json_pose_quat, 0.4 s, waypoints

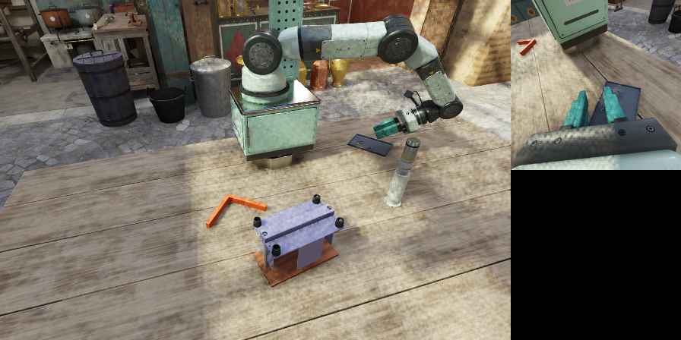R 95 373 83, -36 -78 -51, -91 42 0, 31. Camera 873 -291 618, -77 20 -60, 27 96 -3
{"arm": {"position": [0.095, 0.373, 0.083], "rotation": [0.417, 0.467, -0.732, 0.269], "gripper": 0.031}}

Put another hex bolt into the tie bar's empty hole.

{"arm": {"position": [0.090, 0.376, 0.039], "rotation": [0.419, 0.472, -0.726, 0.272]}}
